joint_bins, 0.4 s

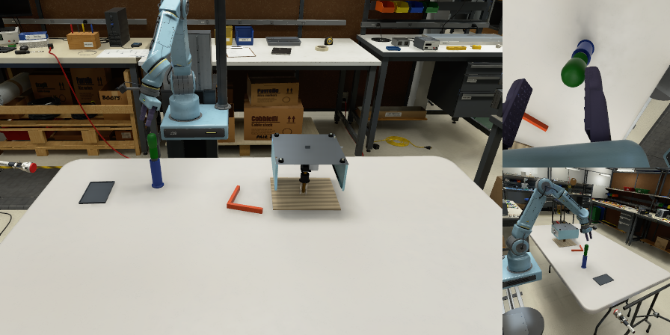R joints -9 22 -16 107 -31 48 -125, 556 -88 282, 18 -32 -93, -86 -50 0, 54. Torso joints 513. Base. Camera 1883 246 811, -87 4 -49, 4 100 1

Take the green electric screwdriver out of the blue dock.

116 144 120 145 133 94 156 179 128 128 128 128
